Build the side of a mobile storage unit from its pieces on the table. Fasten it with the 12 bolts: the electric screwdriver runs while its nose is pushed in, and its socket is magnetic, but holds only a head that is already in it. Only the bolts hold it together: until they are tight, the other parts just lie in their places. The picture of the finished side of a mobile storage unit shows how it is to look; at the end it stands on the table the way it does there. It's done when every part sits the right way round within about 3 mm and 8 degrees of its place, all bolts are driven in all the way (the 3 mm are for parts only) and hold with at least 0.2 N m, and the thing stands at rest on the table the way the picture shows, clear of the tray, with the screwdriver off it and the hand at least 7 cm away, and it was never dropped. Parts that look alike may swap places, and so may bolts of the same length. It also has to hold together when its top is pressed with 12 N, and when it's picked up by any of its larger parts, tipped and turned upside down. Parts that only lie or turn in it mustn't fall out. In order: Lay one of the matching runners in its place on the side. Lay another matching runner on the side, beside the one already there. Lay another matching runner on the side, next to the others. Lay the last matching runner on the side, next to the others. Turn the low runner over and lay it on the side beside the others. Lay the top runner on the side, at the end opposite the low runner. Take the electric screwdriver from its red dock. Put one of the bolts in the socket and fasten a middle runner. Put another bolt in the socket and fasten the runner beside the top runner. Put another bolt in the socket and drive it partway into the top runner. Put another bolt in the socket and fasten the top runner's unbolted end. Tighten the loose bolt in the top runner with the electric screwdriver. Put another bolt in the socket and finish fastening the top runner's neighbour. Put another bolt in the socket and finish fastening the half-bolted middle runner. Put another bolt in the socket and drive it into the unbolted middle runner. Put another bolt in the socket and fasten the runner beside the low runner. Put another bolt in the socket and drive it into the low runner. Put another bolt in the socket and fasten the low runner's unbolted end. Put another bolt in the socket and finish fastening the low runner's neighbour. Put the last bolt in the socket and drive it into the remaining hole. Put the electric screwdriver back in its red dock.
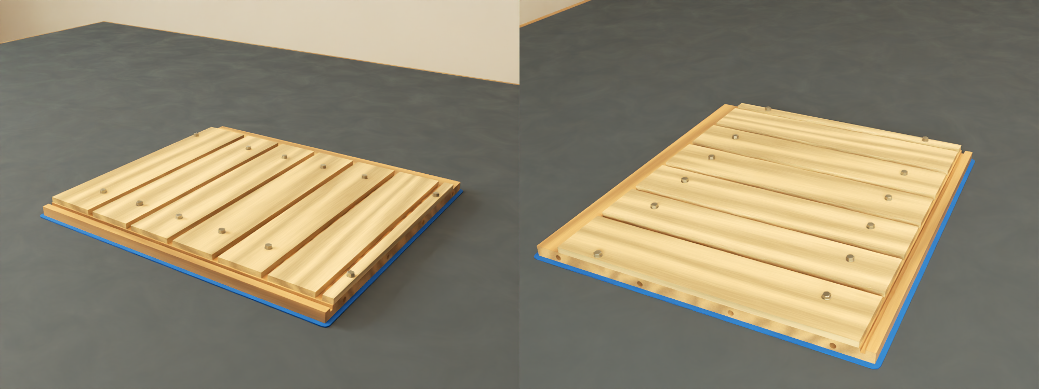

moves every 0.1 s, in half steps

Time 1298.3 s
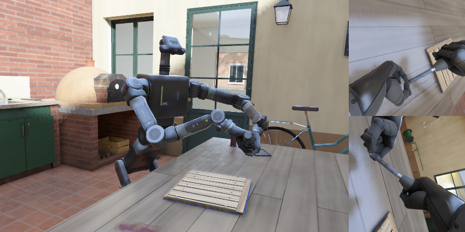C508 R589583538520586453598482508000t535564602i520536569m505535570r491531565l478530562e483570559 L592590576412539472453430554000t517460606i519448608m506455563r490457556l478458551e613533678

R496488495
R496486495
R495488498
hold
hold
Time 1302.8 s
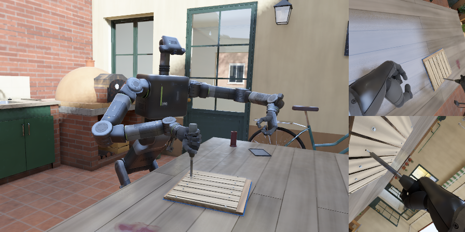C508 R521567499495510401599514497000t536564602i520536569m505535570r491531565l479530562e423565545 L614562581412538472453431554004t517467607i518439608m506457574r490460566l479461560e614523681

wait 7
Rl499511485
hold
hold
hold
Rm500507487
hold
R499498498
R498500496
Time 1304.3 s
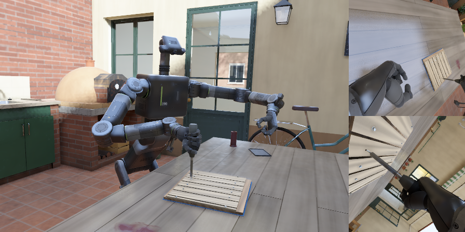C508 R521567499495510401599514497000t536564602i520536569m505535570r491531565l478530562e423565545 L614562581412538472453431554004t517467607i518439608m506457574r490460566l479461560e614523681

R499502498
R498504501
R499504503
R499504503
R499504503
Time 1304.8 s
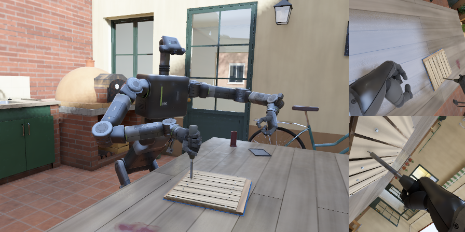C508 R521569499495510401599514497000t536564602i520536569m505535570r491531565l478530562e423565545 L614562581412538472453431554004t517467607i518439608m506457574r490460566l479461560e614523681

R497506504
R496506502
R498506501
R498496501
hold
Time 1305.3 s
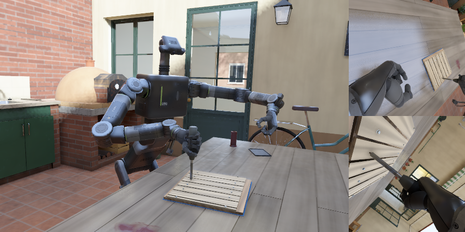C508 R521570499495510401599514497000t536564602i520536569m505535570r491531565l478530562e422566546 L614562581412538472452431554004t517467607i518439608m506457574r490460566l479461560e614523681

hold
hold
hold
hold
hold
